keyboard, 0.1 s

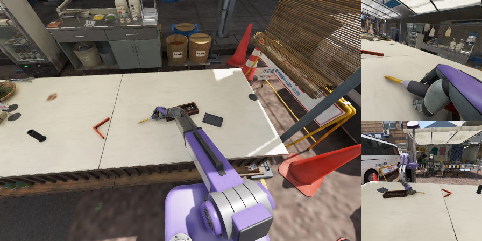R -196 868 669, -55 83 -7, -50 -26 82, 27, tips 15 25 122, 21 70 123, 4 63 123, -12 63 120, -28 64 108. Base. Head -5 54. Camera 1653, 0 81 59, 100 0 0

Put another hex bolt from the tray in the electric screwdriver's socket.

> x8 thumb 1 6 -2 index 0 -3 -1 middle 0 -3 -1 ring 0 -1 0
